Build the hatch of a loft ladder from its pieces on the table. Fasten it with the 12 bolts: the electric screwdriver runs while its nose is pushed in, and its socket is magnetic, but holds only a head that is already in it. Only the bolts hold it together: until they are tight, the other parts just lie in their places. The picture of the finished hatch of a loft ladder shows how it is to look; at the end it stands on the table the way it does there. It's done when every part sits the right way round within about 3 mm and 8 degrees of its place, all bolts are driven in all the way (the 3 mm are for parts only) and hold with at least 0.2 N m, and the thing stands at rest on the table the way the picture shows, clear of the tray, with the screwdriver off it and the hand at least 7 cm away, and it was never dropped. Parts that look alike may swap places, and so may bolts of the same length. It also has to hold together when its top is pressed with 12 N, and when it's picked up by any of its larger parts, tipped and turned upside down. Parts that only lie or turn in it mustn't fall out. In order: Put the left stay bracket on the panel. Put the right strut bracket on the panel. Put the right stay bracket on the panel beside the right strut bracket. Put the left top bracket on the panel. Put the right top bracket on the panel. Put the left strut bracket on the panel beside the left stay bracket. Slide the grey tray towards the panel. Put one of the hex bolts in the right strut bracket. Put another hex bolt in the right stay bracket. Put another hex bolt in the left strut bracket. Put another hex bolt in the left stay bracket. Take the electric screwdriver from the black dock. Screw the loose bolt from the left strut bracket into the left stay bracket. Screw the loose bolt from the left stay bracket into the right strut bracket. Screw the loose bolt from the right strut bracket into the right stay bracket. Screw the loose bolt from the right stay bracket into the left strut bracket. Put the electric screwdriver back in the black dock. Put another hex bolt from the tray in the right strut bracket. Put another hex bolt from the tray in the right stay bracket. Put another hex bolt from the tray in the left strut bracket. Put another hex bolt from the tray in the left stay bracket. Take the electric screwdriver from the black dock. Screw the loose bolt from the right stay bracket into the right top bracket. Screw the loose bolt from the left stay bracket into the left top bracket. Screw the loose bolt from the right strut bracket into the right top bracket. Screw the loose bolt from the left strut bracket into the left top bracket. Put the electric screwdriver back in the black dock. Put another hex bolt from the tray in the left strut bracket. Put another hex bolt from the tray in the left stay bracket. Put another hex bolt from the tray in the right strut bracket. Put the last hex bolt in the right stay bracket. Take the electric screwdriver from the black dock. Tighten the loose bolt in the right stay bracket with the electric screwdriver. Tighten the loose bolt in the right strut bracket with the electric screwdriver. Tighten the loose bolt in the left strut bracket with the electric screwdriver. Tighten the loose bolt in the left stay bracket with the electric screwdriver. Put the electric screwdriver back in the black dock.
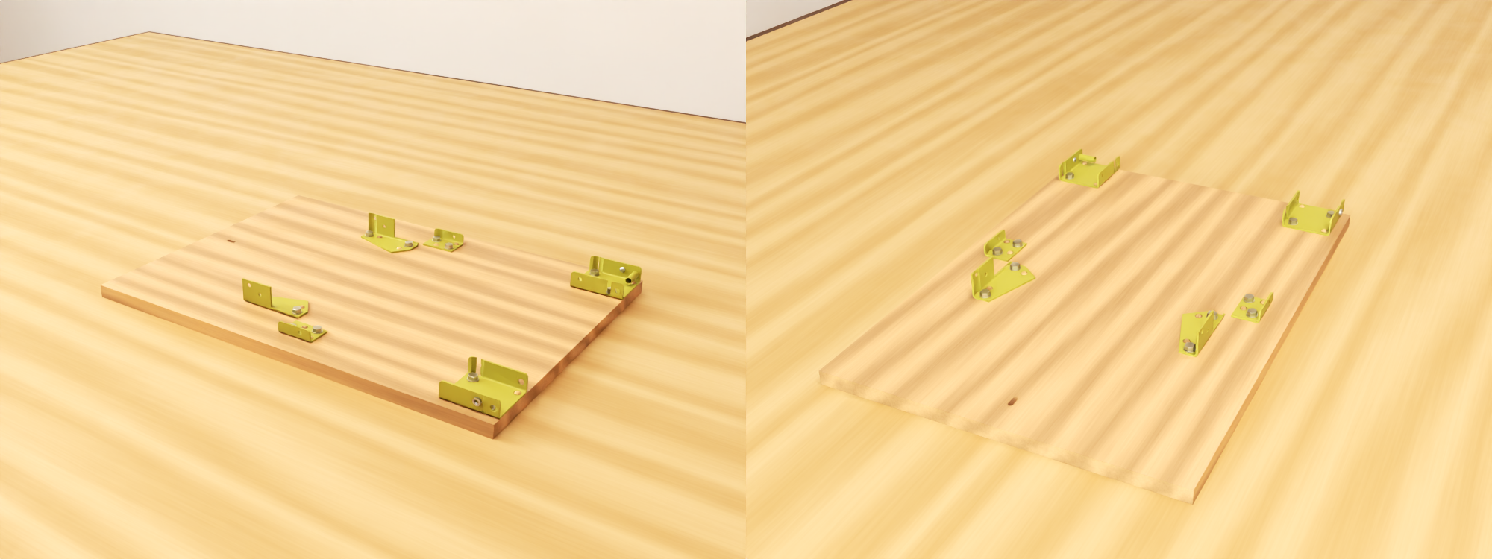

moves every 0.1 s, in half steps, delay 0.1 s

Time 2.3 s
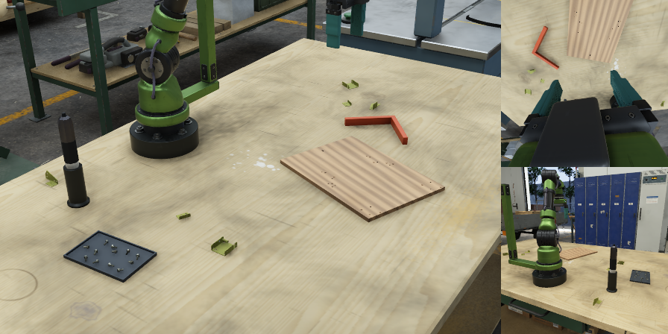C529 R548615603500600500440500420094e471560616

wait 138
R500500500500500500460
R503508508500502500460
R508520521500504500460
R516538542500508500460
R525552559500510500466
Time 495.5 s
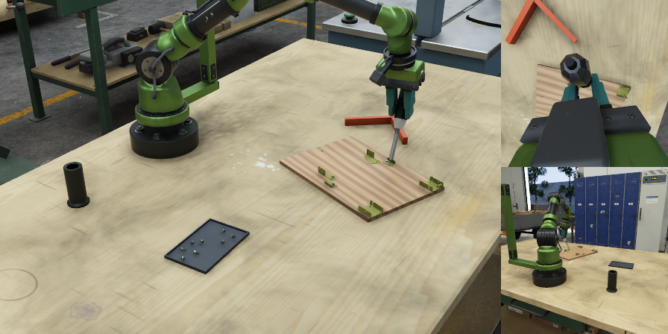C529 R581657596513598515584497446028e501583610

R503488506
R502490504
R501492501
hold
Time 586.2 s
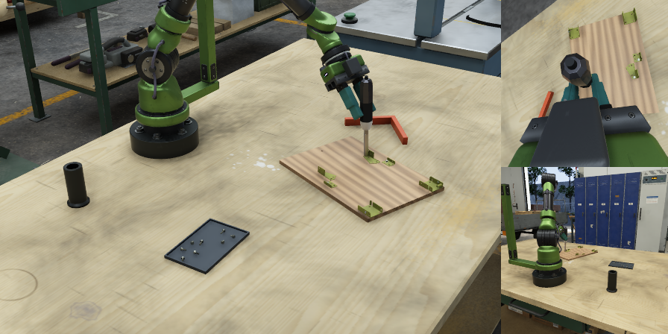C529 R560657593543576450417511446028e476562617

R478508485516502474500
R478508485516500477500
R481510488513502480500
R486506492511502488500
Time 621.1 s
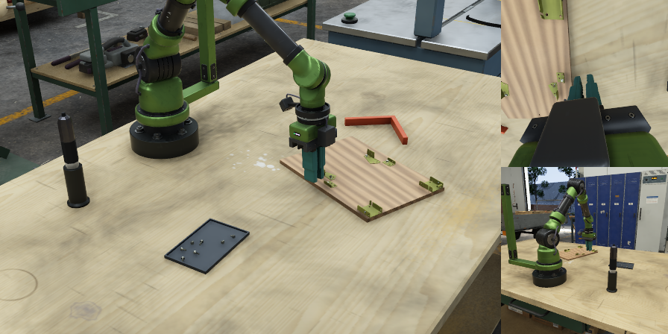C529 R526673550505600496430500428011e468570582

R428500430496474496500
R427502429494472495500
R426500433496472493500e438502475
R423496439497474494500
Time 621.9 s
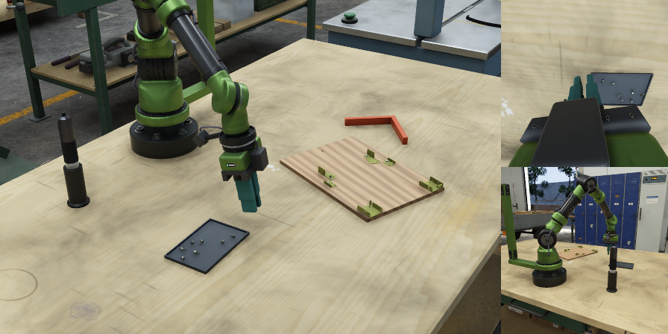C529 R493673521516599494465500406011e443570574

R415506453498474493500e471510490
R418514456498474493500e474516481
R427522461498476496500e479520478
R438524469498480496500e488520478
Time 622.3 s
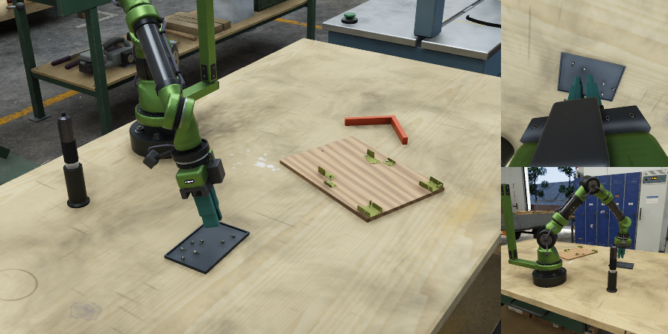C529 R474674511523597496484500401011e437573571

R460518481500488497500
R481508491e501506493
R494502497499498501500
hold
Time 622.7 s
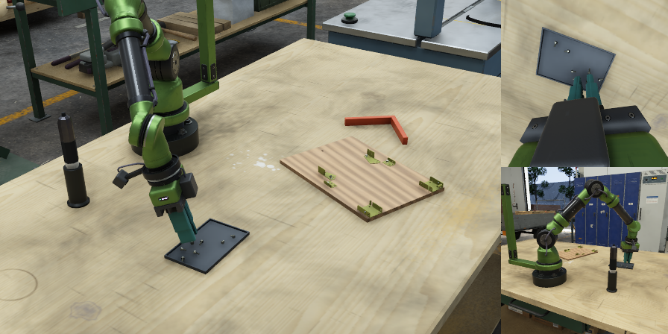C529 R465678506526597499493500400011e435576567

R500500500
hold
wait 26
R500502500500500494500
R500502500500500489500e487504499
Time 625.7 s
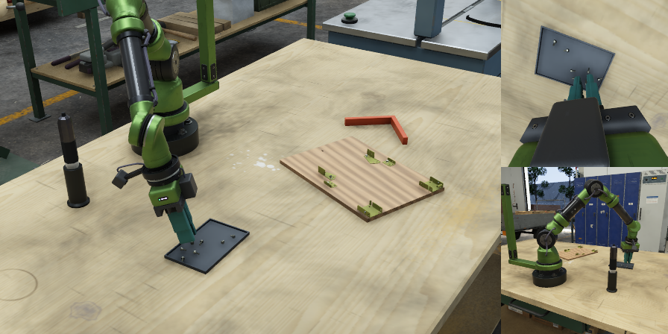C529 R465678506525597498494500400011e435576568

R499504501499500477500
R499508501499500466500
R496510502499500460500
R497508500497500456500
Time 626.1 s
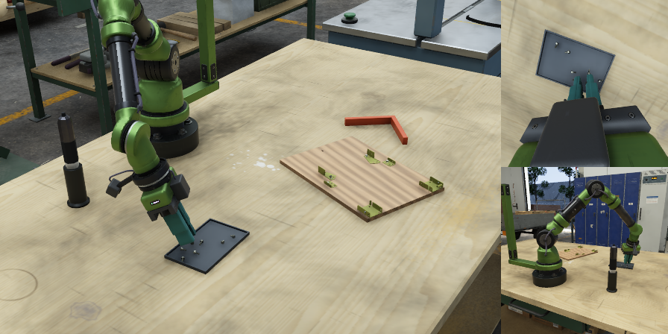C529 R465679506541591498494500400011e432577567

R497508500497500459500e496524477
R496510499497500462500e498528476
R497508497498500473500
R499508499498500484500e495518487
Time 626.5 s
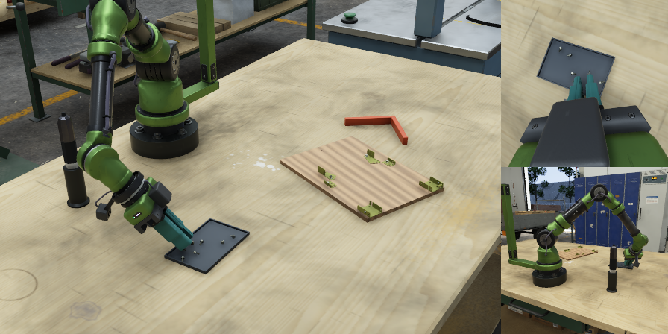C529 R464681506567575496494500400011e431582562

R500508500
R500508500e508506494
R500506500
R501504501500500500500e514502497
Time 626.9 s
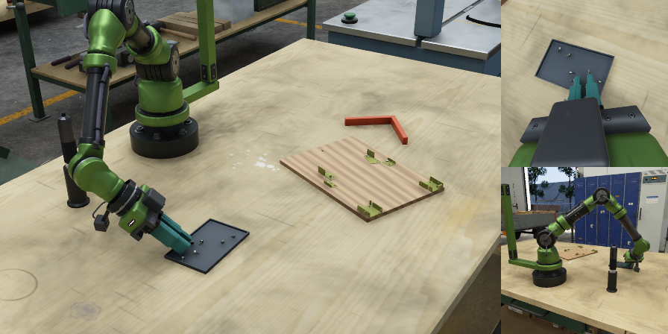C529 R464682506572570495494500400011e431585560

hold
hold
hold
hold
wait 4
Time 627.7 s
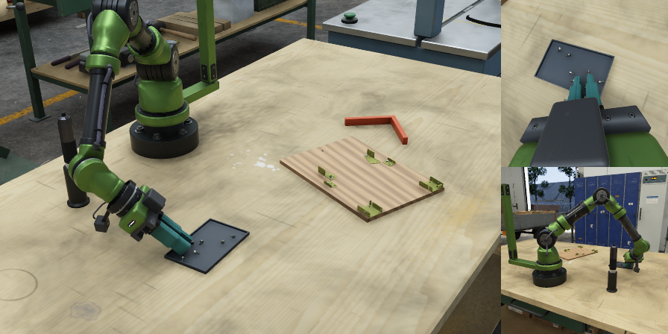C529 R464682506572569495493500400011e432585560

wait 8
R499504501500500500489
hold
hold
hold
hold
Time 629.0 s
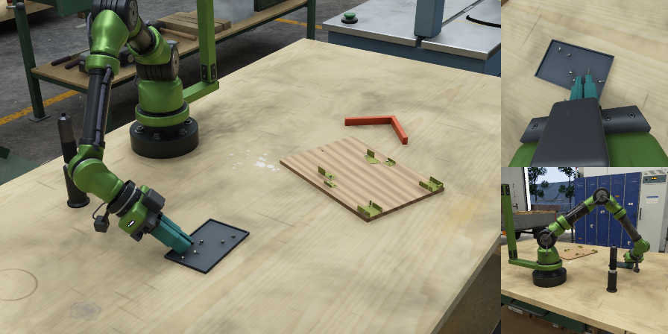C529 R464682506572569495493500400006e432585560

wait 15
R500502500
R500500500e513498501
R501492501500500503500
R506482503
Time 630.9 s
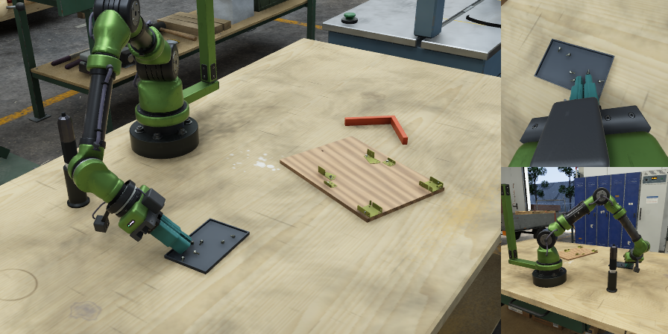C529 R464682506572569495493500400006e433585560

R519474509500500506500
R536466517500498508500
R557466524502498516500
R573470530501496520500
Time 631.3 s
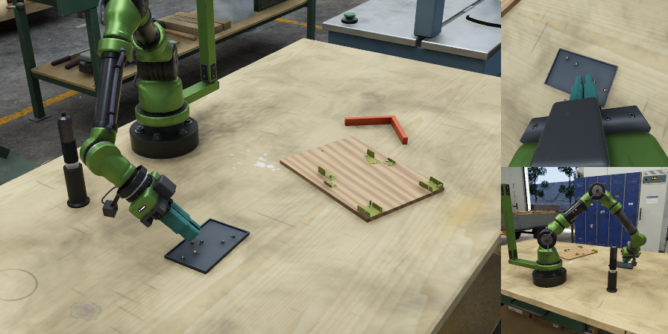C529 R469676509568573496494500400006e437579564

R580482537501496523500
R581494543502496524500
R582498547502496524500
R582500550501498523500
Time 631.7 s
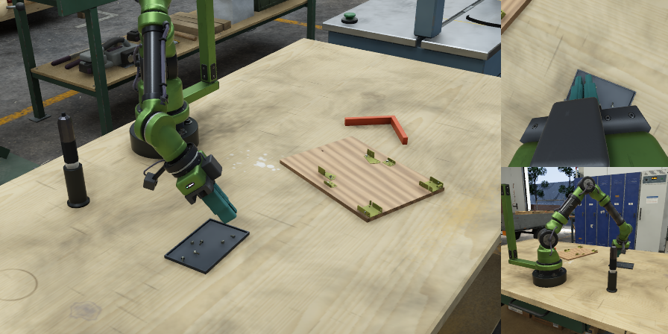C529 R487673517554584498497500400006e450571573

R582502553501498523500
R582500555501496523500
R580500558499496524500
R578500560499498524500
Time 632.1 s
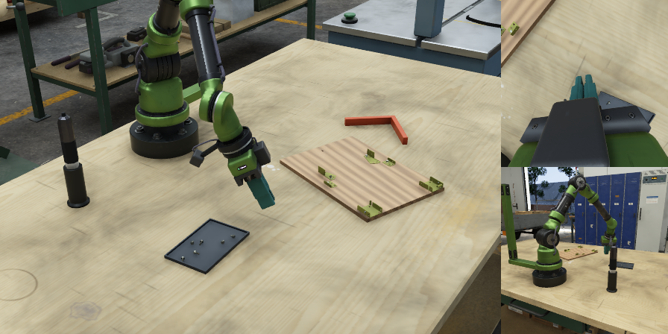C529 R505673529538592500499500400006e463568582

R577500561499498524500
R576502563499498524500e564508549
R576504565502498524500
R576506565502496524500
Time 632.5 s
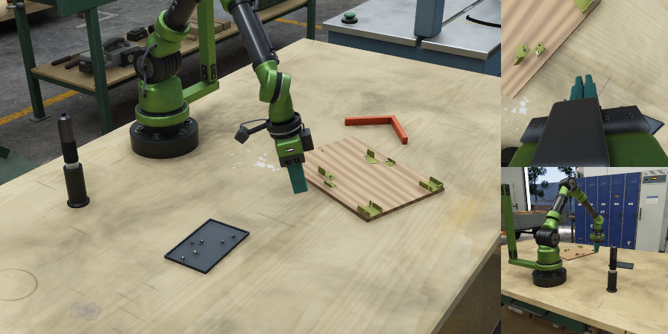C529 R522673543521598500501500400006e476568593

R573512563499496524500
R567520563498498523500
R557524556499498518500
R542526545500498514500
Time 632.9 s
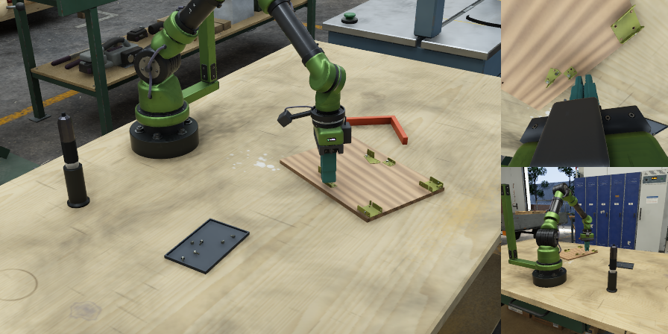C529 R537677556503600500504500400006e489574601

R525518529500498508500
R512508514
R504502504501500501500
hold
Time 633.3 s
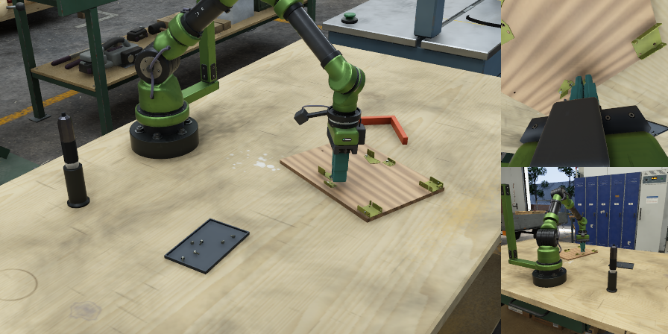C529 R542680562497600500505500400006e495578604

hold
hold
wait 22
R499504499
R499510499
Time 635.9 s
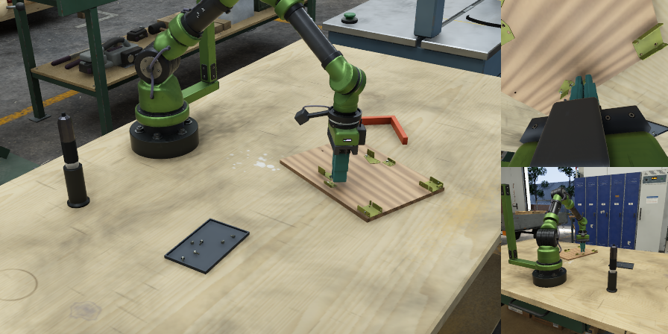C529 R542680562497600500505500400006e495579604

R499512499
R500508500
R500504500
R500504500
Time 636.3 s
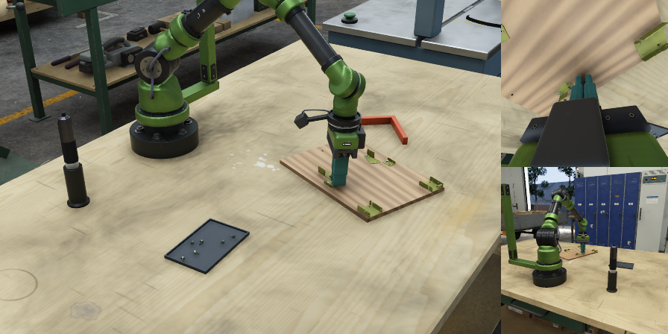C529 R542682561497600500505500400006e496580604

hold
R501502501
R503502500
R501504499
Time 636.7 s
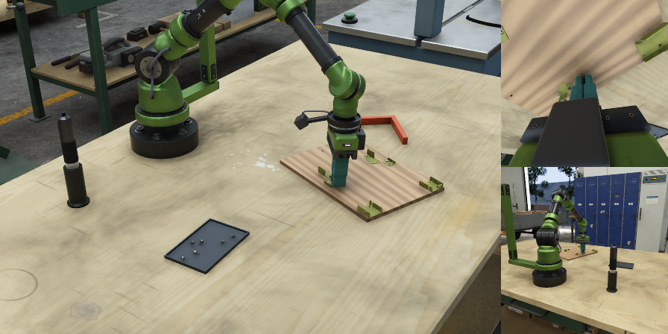C529 R542682562497600500505500400006e496580604

hold
R500502500
hold
hold
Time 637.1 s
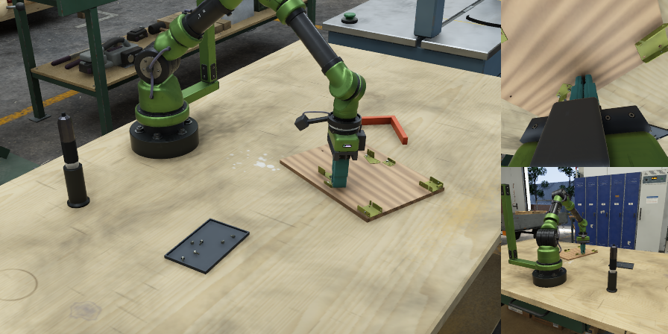C529 R542683561497600500505500400006e497580603

hold
hold
hold
hold
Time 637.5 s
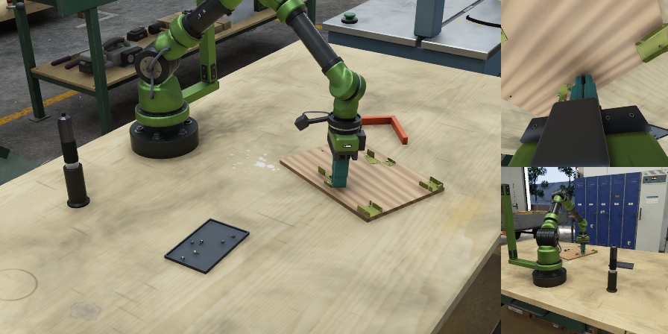C529 R542683561497600500505500400006e497580603

hold
hold
hold
hold
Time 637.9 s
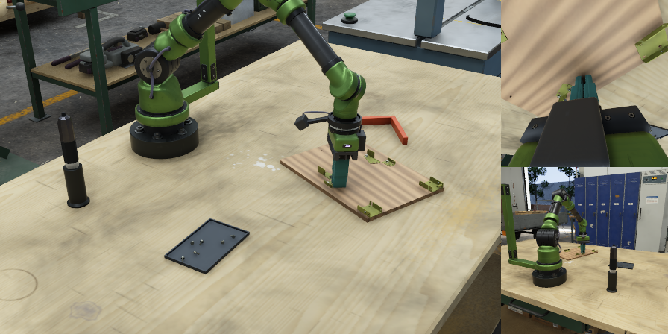C529 R542683561497600500505500400006e497580603

hold
hold
hold
hold
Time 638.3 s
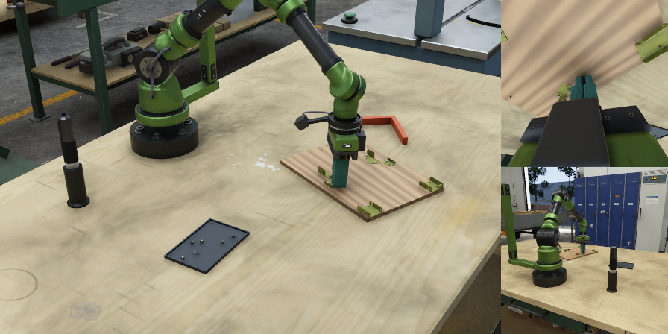C529 R542683561497600500505500400006e497580603

hold
hold
hold
hold
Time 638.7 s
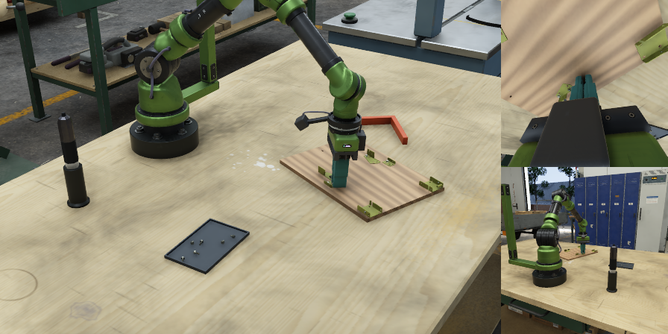C529 R542683561497600500505500400006e497580603

hold
hold
hold
hold
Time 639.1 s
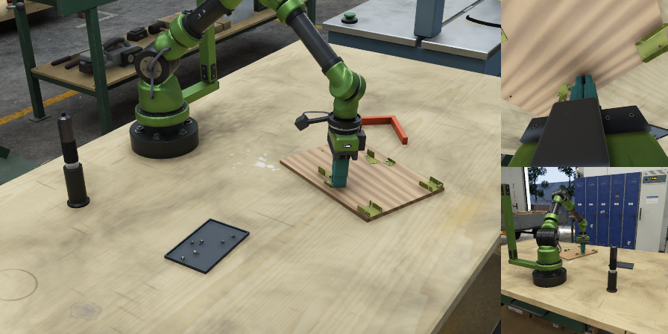C529 R542683561497600500505500400006e497580603

hold
hold
hold
R500500500499500501515
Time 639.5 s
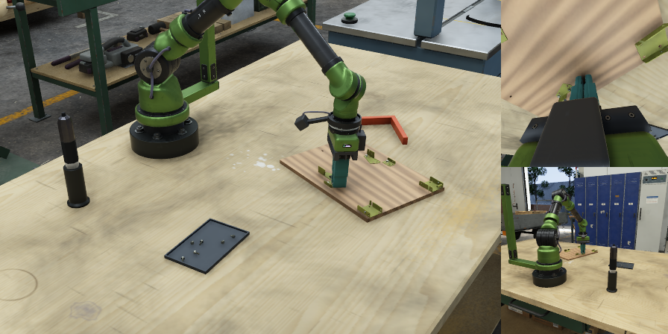C529 R542683561497600500505500400006e497580603

R500500500499500501505
hold
hold
hold
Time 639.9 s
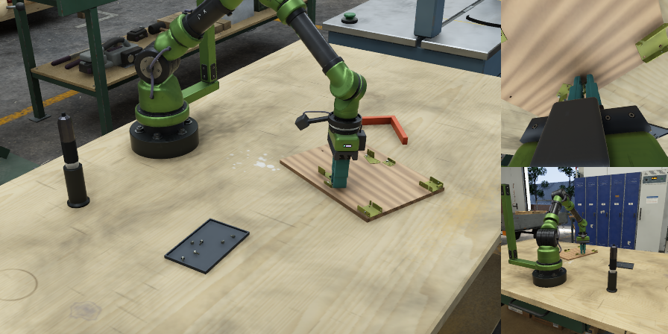C529 R542683561496600500505500400011e497580604

R500498500
R500496500
R500492500
R500486500
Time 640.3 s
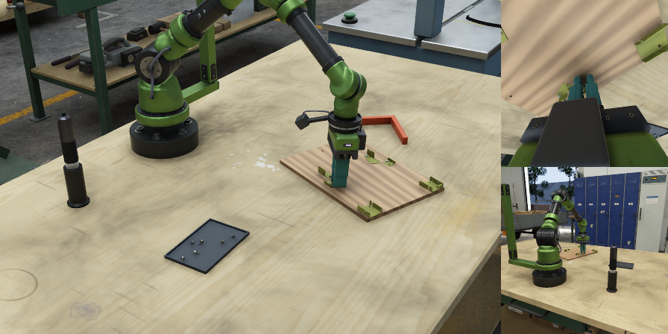C529 R542682561496600500505500400011e497580604

R493478493500502497500
R484470482500504497500
R471468464501506496500e479482494
R456470448500508494500
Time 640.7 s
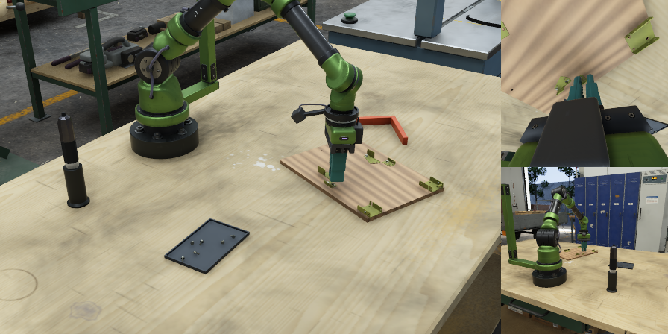C529 R540677559498600500503500400011e494578604

R444478434500510492500
R438486431500510492500
R436494431500512492500
R431498433500512492500
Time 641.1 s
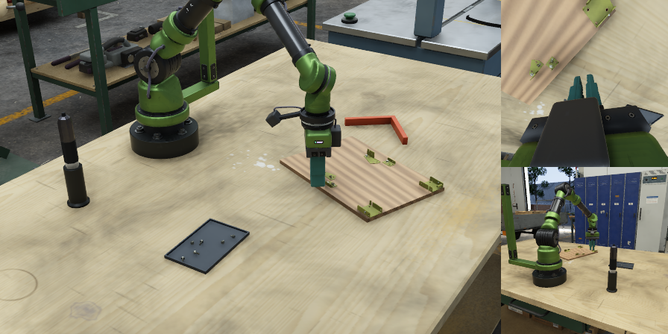C529 R527673545504600500495500400011e487573599

R427500434500512492500
R427500434498512493500
R426500436498512493500
R424500437500512492500
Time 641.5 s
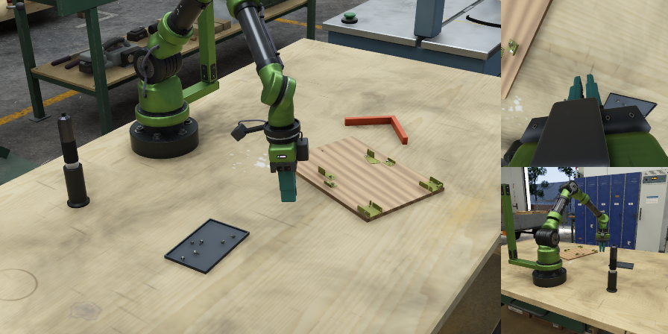C529 R511673530510599498486500401011e480572590

R423500439498512490500
R423500442497510492500e471502470
R422500443497510492500
R420498445498512493500
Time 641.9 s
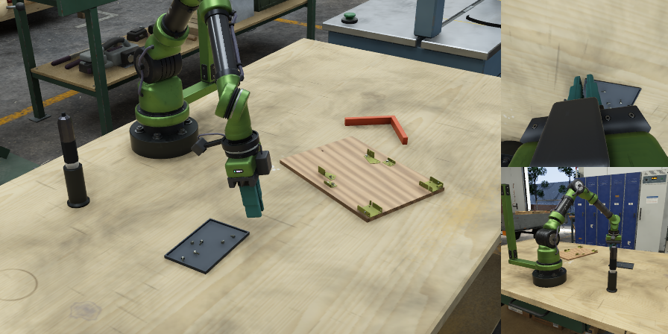C529 R494673517517599496478500402011e472572583

R419504449498512493500
R423512453497512492500
R434520460496510493500
R447524469497508494500
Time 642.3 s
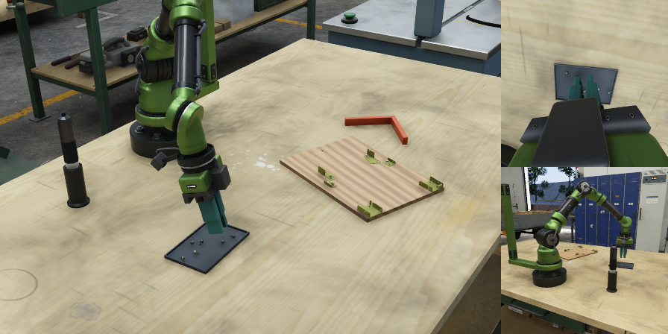C529 R477674506522597493469500405011e464574575

R464518480
R481510491
hold
R499500499500502500500
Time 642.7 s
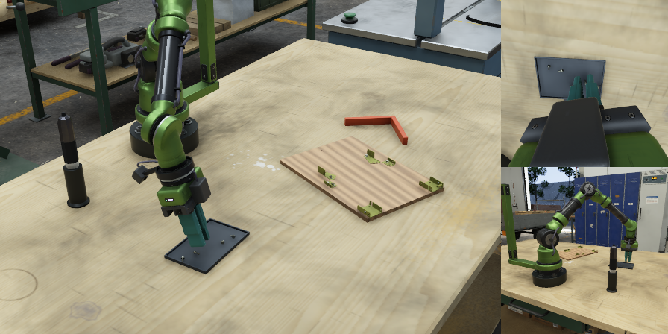C529 R471678502524597491467500406011e460576570

hold
hold
hold
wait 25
R500502500497500494500
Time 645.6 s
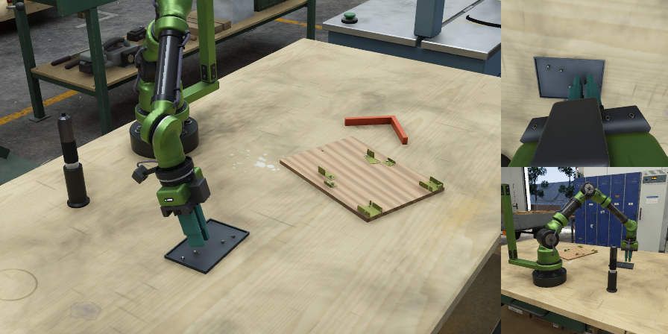C529 R471678502524597491466500406011e460576570

R500504500495500487500
R499506501492498476500
R499508501488498466500
R499508501487500461500
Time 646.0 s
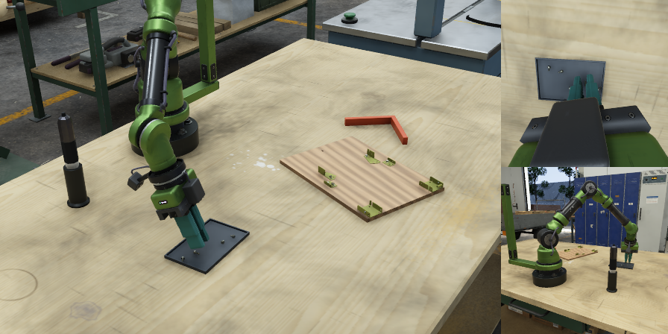C529 R471679502537592487467500406011e455576569

R500506503486500459500e436508484
R500506503486498462500
R499508501488498466500e453520480
R499510499492500476500
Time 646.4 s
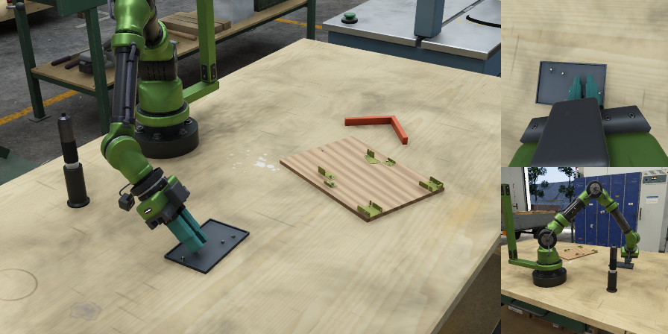C529 R470680503561576478467500406011e441577566

R500510497495500487500e493514488
R500510500
R500508500e511506494
R501506501
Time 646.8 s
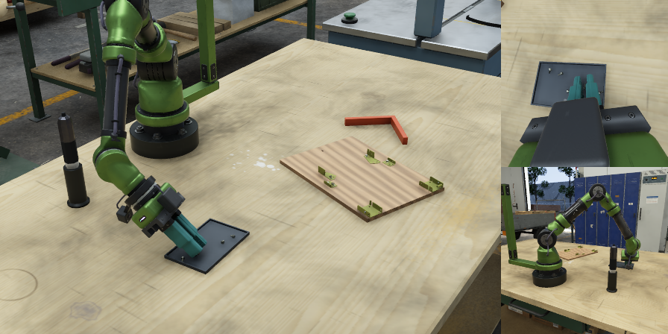C529 R470682502568570476467500406011e438580563

Re513504498
hold
hold
hold
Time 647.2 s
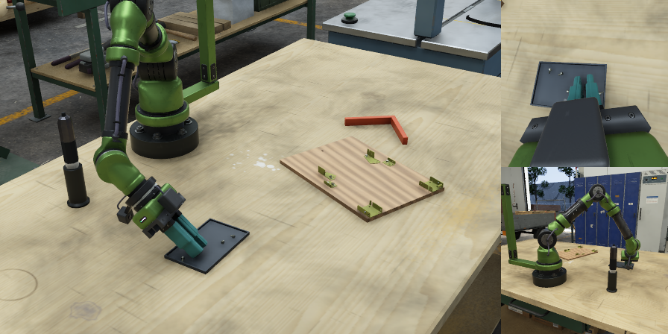C529 R471682502568570476467500406011e440581563

hold
hold
hold
hold
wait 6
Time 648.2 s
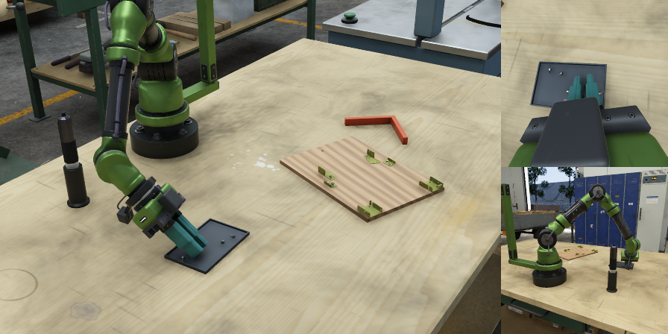C529 R471682502568570476467500406011e440581563

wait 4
R499502501
R496500502
R496500502
R497500503
hold
R500502500
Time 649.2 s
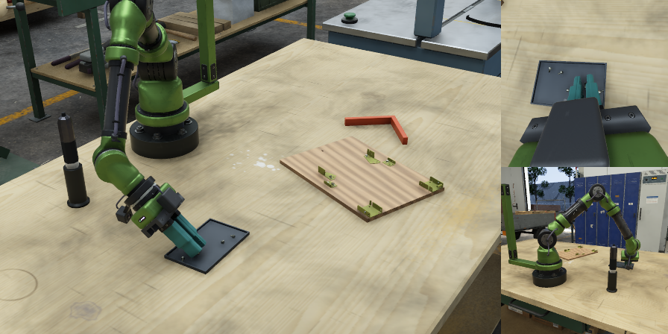C529 R470682503568570476467500406011e440580563

hold
hold
hold
hold
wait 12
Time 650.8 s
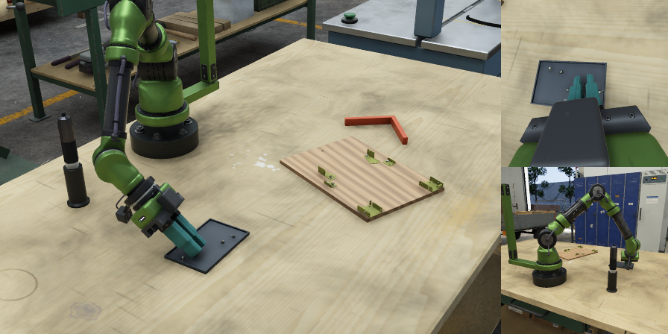C529 R470682503568570476467500406011e440580563

hold
R500502500500500500489
hold
hold
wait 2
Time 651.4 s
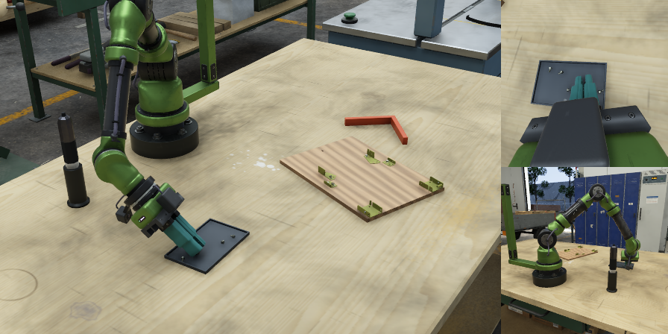C529 R470682503568570476467500406006e440581563

hold
hold
hold
hold
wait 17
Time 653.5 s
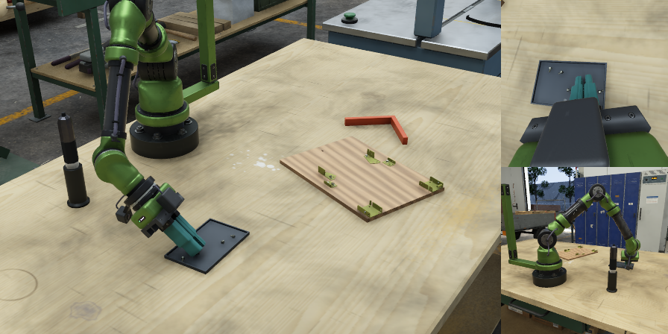C529 R470682503568570476467500406006e440581563

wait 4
R500500500
R500494500
R501484501
R514472508500502503500
R533464514503506506500
